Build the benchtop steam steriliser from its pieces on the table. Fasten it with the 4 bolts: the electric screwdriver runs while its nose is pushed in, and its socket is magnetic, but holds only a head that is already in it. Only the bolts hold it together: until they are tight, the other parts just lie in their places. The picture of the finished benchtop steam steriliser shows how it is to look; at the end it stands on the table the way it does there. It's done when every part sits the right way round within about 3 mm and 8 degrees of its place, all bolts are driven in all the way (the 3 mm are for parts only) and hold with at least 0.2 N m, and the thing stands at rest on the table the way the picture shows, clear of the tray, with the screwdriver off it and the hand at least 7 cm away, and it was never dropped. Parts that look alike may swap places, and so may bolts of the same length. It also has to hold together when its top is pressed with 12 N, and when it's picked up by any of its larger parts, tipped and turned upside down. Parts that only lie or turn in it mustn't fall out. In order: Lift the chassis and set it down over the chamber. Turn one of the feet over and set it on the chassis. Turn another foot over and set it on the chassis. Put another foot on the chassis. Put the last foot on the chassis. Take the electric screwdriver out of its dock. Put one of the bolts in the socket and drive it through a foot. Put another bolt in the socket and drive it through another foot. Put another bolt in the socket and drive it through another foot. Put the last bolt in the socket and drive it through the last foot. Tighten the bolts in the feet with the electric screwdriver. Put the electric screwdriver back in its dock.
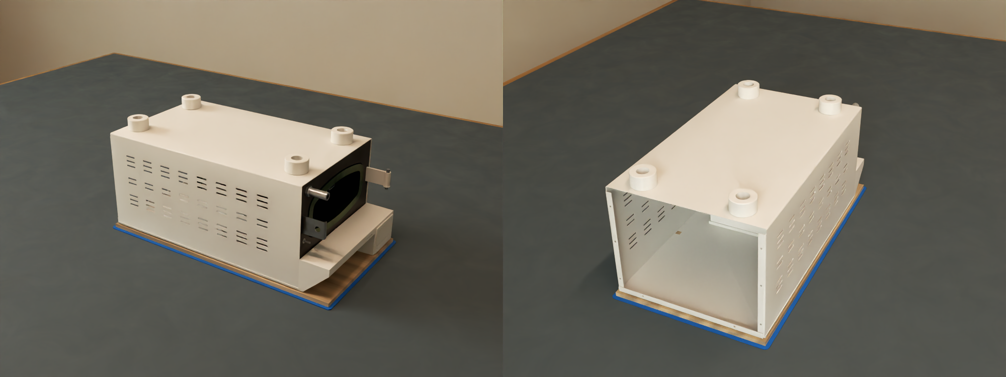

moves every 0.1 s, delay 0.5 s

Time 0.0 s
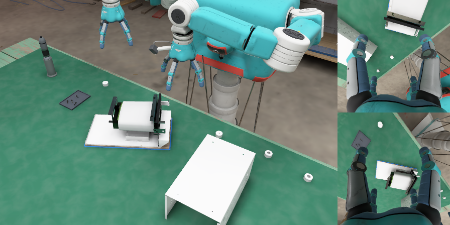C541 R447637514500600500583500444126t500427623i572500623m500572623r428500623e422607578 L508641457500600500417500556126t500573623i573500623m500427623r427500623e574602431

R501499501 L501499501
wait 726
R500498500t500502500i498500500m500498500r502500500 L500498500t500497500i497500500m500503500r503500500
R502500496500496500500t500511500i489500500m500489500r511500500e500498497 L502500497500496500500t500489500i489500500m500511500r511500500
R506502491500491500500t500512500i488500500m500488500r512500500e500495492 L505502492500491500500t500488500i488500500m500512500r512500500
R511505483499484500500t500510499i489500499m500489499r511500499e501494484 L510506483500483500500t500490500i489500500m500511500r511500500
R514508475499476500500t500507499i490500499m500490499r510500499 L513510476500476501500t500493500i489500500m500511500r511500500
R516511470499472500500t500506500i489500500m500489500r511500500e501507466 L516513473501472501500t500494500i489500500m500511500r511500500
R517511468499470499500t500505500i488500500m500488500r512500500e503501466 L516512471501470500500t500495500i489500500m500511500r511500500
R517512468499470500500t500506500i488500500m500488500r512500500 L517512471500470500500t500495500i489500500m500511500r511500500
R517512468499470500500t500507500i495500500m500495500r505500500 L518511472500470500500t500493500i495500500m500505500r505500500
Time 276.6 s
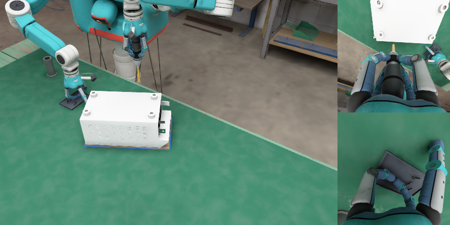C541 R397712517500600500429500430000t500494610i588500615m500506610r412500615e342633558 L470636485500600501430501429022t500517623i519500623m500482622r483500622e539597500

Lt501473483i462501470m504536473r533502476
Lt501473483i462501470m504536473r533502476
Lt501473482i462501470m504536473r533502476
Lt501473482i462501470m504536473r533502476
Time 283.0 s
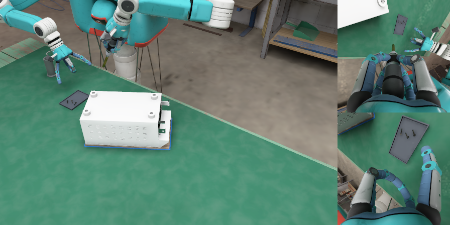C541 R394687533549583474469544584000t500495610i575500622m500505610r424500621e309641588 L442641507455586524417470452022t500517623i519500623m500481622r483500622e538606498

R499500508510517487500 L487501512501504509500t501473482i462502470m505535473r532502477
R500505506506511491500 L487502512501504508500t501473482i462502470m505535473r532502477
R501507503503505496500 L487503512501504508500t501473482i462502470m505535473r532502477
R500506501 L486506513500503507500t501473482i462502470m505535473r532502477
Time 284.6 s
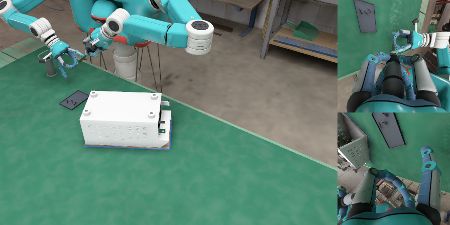C541 R393687539562571467528519594000t500495611i575500622m500506611r424500621e306652605 L419657527437570533423449462022t500517623i519500623m500481622r483500622e522624489

Lt501473482i462502470m505535473r532502477
Lt501473482i462502470m505535473r532502477
Lt501473482i462502470m505535473r532502477
Lt501473482i462502470m505535473r532502477
Lt501473482i462502470m505535473r532502477
Lt501473482i462502470m505535473r532502477
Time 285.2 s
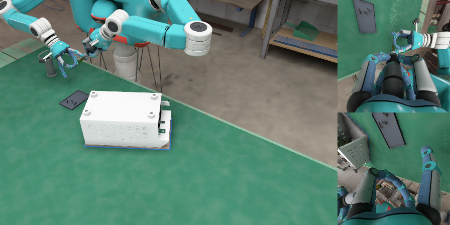C541 R393687539562571467528519594000t500495611i575500622m500506611r424500621e306652605 L419657527437570533423449462022t500517623i519500623m500481622r483500622e521624489

Lt501473482i462502470m505535473r532502477
Lt501473482i462502470m505535473r532502477
Lt501473482i462502470m505535473r532502477
Lt501473482i462502470m505535473r532502477
Lt501473482i462502470m505535473r532502478
Lt501473482i462502470m505535473r532502478
Lt501473482i462502470m505535473r532502478
Lt501473482i462502470m505535473r532502477
Lt501473482i462502470m505535473r532502477
Lt501473482i462502470m505535473r532502477
Lt501473482i462502470m505535473r532502477
Lt501473482i462502470m505535473r532502477
Lt501473482i462502470m505535473r532502477
Lt501473482i462502470m505535473r532502477
L500498501501499500500t501473482i462502470m505535473r532502477
L498500501504495498500t501473482i462502470m505535473r532502477
L497501502508491496500t501473482i462502470m505535473r532502477
R500498501 L495502502511487494500t501473482i462502470m505535473r532502477
L495503502513485493500t501473482i462502470m505535473r532502477
L495504503513485493500t501473482i462502470m505535473r532502477
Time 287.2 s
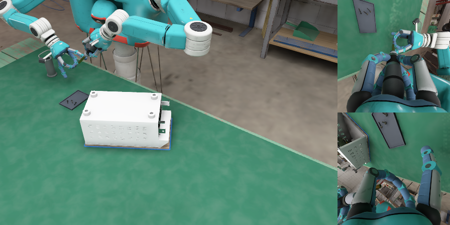C541 R393687539562571467528519594000t500495611i575500622m500506611r424500621e306652605 L419657527437570533423449462022t500517623i519500623m500481622r483500622e521624489

L495504503512486494500t501473482i462502470m505535473r532502477
L495503502507491496500t501473482i462502470m505535473r532502477
L497501502t501473482i462502470m505535473r531502477
L499499502t501473482i462502470m505535473r531502477
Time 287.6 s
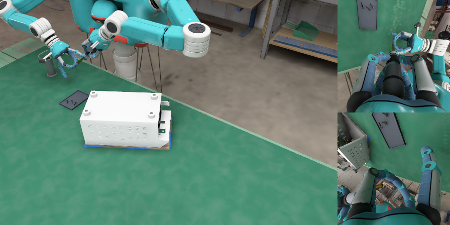C541 R393687539562571467528519594000t500495611i575500622m500506611r424500621e306652605 L417659528437570533427461444022t500517623i519500623m500481622r483500622e519626488

Lt501473482i462502470m505535473r531502478
Lt501473482i462502470m506535473r531502478
Lt501473482i462502470m506535473r531502478
Lt501473482i462502470m506535473r531502478
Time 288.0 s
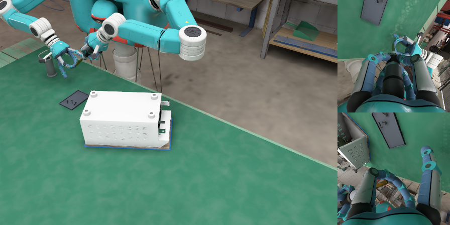C541 R393687539562571467528519594000t500495611i575500622m500506611r424500621e306652605 L414662528437571532435475428022t500517623i519500623m500481622r483500622e516628488

Lt501473482i462502470m506535473r531502478
Lt501473482i462502470m506535473r531502478
Lt501473482i462502470m506535473r531502478
Lt501473482i462502470m506535473r531502478
Lt501473482i462502470m506535473r531502478
Lt501473482i462502470m506535473r531502478
Lt501473482i462502470m506535473r531502478
Lt501473482i462502470m506535473r531502478
Lt501473482i462502470m506535473r531502478
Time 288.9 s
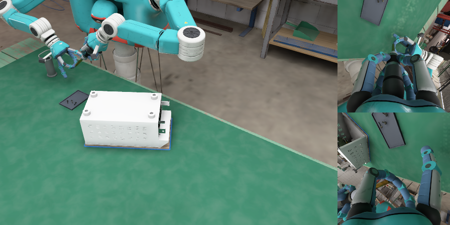C541 R393687539562571467528519594000t500495611i575500622m500506611r424500621e306652605 L414662529437571532435475428022t500517623i519500623m500481622r483500622e516628488

Lt501473482i462502470m506535473r531502478
L500498501t501473482i462502470m506535473r531502478
Lt501473482i462502470m506535473r531502478
L499498501t501473482i462502470m506535473r531502478
L499499502t501473482i462502470m506535473r531502478
Lt501473482i462502470m506535473r531502478
L499499502t501473482i462502470m506535473r531502478
L499499502t501473482i462502470m506535473r531502478
L499499501t501473482i462502470m506535473r531502478
L499499501502498499500t501473482i462502471m506535474r531502478
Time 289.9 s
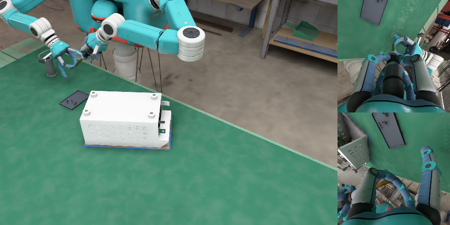C541 R393687539562571467528519594000t500495611i575500622m500506611r424500621e306652605 L414662529437571532435475428022t500517623i519500623m500481622r483500622e515629488

L500499501505495498500t501473482i462502471m506535474r531502478
R501497501 L500499501505494498500t501473482i462502471m506535474r531502478e500498500
L500499501504495498500t501473482i462502471m506535474r531502478
Rm500491493 L500498501500500500500t501473482i462502471m506535474r531502478
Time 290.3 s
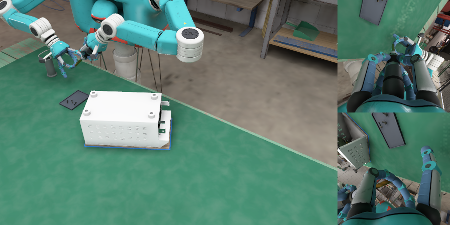C541 R393687539562571467528519594000t500495611i575500622m500506611r424500621e306652605 L413662529437571532435475428022t500517623i519500623m500481622r483500622e515629487

L500498501496505502500t501473482i462502471m506535474r531502478
L500498501493508504500t501473482i462502471m506535474r531502478
L500499501492509504500t501473482i462502471m506535474r531502478
L500499501493508504500t501473482i462502471m506535474r531502478
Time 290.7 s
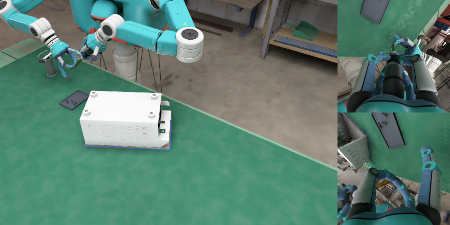C541 R393687539562571467528519594000t500495611i575500622m500506611r424500621e306652605 L413663529437571532439481423022t500517623i519500623m500481622r483500622e515629487

L500498501494507503500t501473482i462502471m506535474r531502478
L500498501496505502500t501473482i462502471m506535474r531502478
Lt501473482i462502471m506535474r531502478
Lt501473482i462502471m506535474r531502478
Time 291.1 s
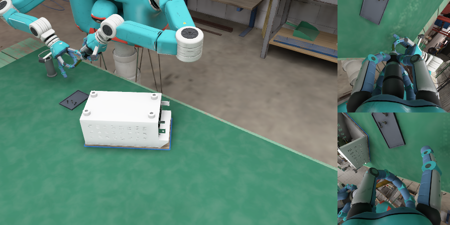C541 R393687539562571467528519594000t500495611i575500622m500506611r424500621e306652605 L413663529437571532433472431022t500517623i519500623m500481622r483500622e515629487

Lt501473482i462502471m506535474r531502478
Lt501473482i462502471m506535474r531502478
Rt500503497m500493494r501500501 Lt501473482i462502471m506535474r531502478
R500498500501502499500t500502499i501500499m500494496r500500501 Lt501473482i462502471m506535474r531502478
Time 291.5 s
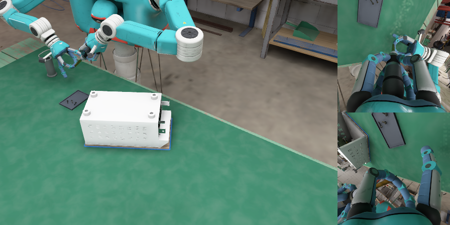C541 R393687539562571467528519594000t500495611i575500622m500506611r424500621e306652605 L413663529437571533429466438022t500517623i519500623m500481622r483500622e515628487

R500498500503503499500t500501499i503500498m500496497r497500499 Lt501473482i462502471m506535474r531502478
R501498501503504498500i506500497r495500497 Lt501473482i462502471m506535474r531502478
R501498501503504498500t500501499i508500496m500497497r493500496e500499500 Lt501473482i462502471m506535473r531502478
Ri508500496m500498498r492500495 Lt501473482i462502471m506535473r531502478
R500499501501501500500i507500496r492500496 Lt501473482i462502471m506535474r531503478
R499500501t500501500i506500496r492500495 Lt501473482i462502471m506535474r531503478
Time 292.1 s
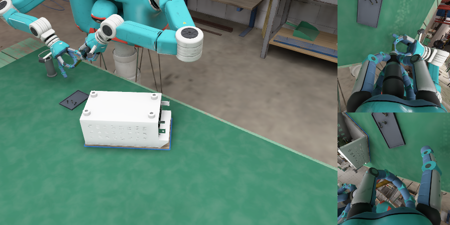C541 R393687539562571467531517594000t500495611i576500622m500506611r423500622e306652605 L413663529437571533429466438022t500517623i519500623m500481622r483500622e515629487

R498501501t500501500i505500496r492500495 Lt501473482i462502471m506535474r531503478
R497502502t500500499i505500497m500498499r493500495 Lt502473481i462502470m506535473r531503478
R496503503t500500499r493500494 Lt502473482i462502471m506535474r531503478
R495505504t500501499i502500498 Lt502473481i463502471m506535473r531503478
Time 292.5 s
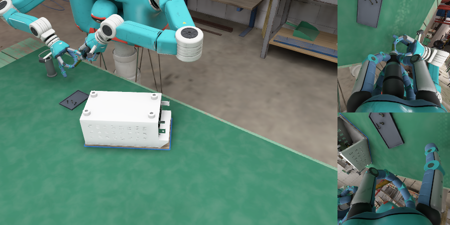C541 R393687539562571466534514593000t500494611i584500618m500506611r419500619e306652605 L413663529437571533430466438022t500517623i519500623m500481622r483500622e515629487

R493507505t500501500i502500498m500500501r495500496 Lt502473482i462502471m506535474r531503478
R492508506i502500498 Lt502473481i462502470m506535473r531503478
R503495499 Lt502473481i462502470m506535473r531503478
Lt502473482i462502471m506535474r531503479
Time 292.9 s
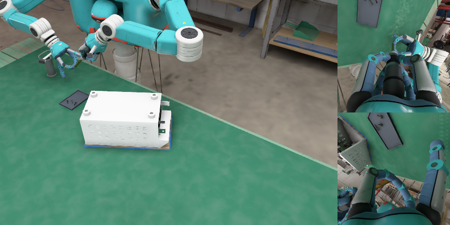C541 R392688540562571466535514593000t500494611i591500613m500505610r412500616e305653607 L413663529437571533429466438022t500517623i519500623m500481622r483500622e514629487

R504495498 L501498500t502473482i462502471m506535474r531503479
Rr499500499 Lt502473482i462502471m506535474r531503479
Lt502473481i462502470m506535473r531503478
Ri504500497 Lt502473481i462502470m506535473r531503478
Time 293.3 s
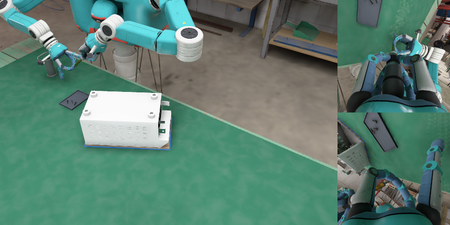C541 R389691542562571467535513593000t500494611i590500614m500505611r408500612e305653609 L413663529437571533429466438022t500517622i519500623m500481622r483500622e514629487

R498501502 Lt502473482i462502471m506535474r531503478
R495504504 Lt502473482i462502471m506535474r531503478
R494505505 Lt502473482i462502471m506535474r531503479
R495504504 Lt502473481i462502470m506535473r531503478
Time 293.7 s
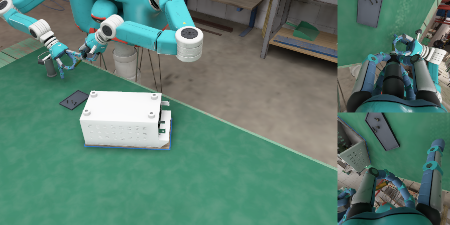C541 R391689540562571466535514593000t500494611i590500614m500505611r407500611e305653608 L413663529437571533429466438022t500517622i519500623m500481622r483500622e514629487

R497502502 Lt502473481i462502470m506535473r531503478
Lt502473482i462502471m506535474r531503478
Lt502473482i462502471m506535474r531503478
R500498501 Lt502473482i462502471m506535474r531503479
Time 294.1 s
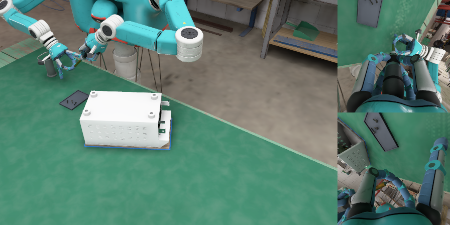C541 R390691541562571466535514593000t500494611i594500611m500505611r407500612e304653610 L413663529437571533429466438022t500517623i519500623m500481622r483500622e514629487

Lt502473482i462502471m506535474r531503479
Lt502473482i462502471m506535474r531503479
Lt502473481i462502470m506535473r531503478
Lt502473481i462502470m506535473r531503478
